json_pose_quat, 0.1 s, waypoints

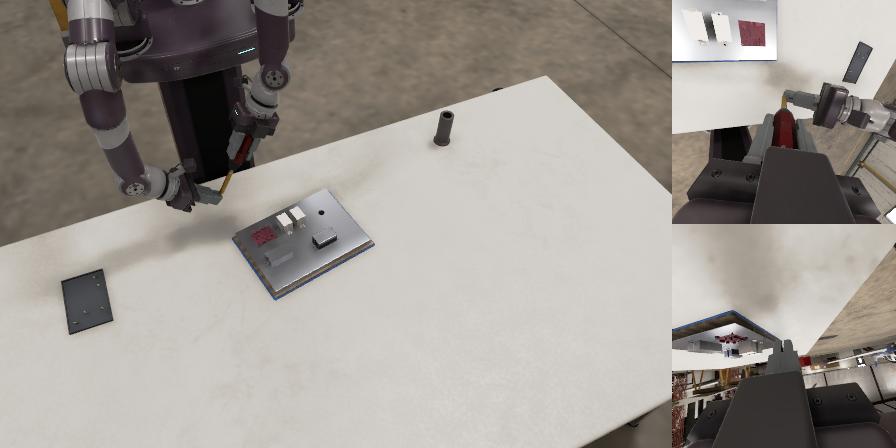R 339 -106 85, -1 74 -67, -100 0 2, 2. L 341 -27 210, 0 -46 -89, -1 -89 46, 30. Base. Camera 1300 -242 1193, -55 27 -79, 42 91 2
{"right": {"position": [0.339, -0.106, 0.085], "rotation": [0.283, -0.643, 0.648, 0.293], "gripper": 0.002}, "left": {"position": [0.341, -0.027, 0.210], "rotation": [0.239, 0.971, -0.003, 0.003], "gripper": 0.030}, "base": [0.000, 0.000, 0.000]}

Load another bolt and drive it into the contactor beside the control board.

{"right": {"position": [0.338, -0.105, 0.086], "rotation": [0.284, -0.643, 0.648, 0.293], "gripper": 0.000}, "left": {"position": [0.340, -0.027, 0.211], "rotation": [0.235, 0.972, -0.007, 0.001], "gripper": 0.000}}
